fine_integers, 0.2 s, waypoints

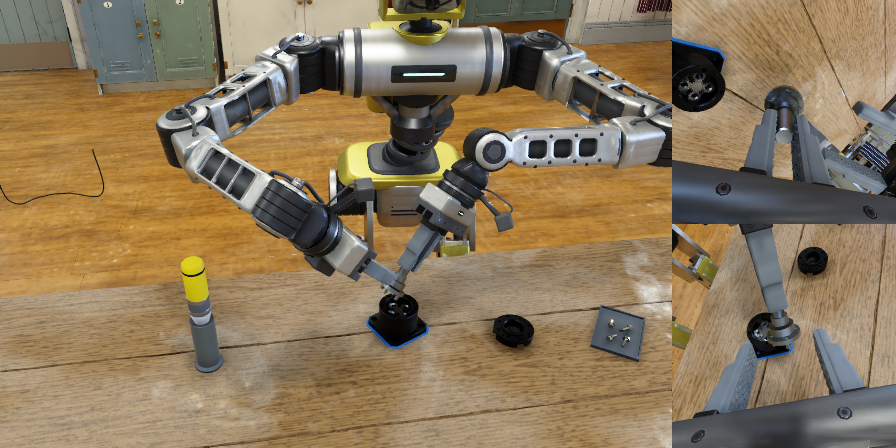R 461 -114 968, -34 61 -72, 87 50 1, 52. L 422 -54 942, 32 -55 -77, 55 -56 62, 15. Base. Camera 1177 -194 1535, -82 3 -57, 3 100 0
46071,-11391,96782,-12142,-21056,-5085,5197,42205,-5397,94246,22978,8690,1378,1475,0,0,0

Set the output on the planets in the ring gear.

47298,-13533,99284,-12121,-21087,-5071,5197,41093,-5507,93462,24766,8776,1223,15,0,0,0
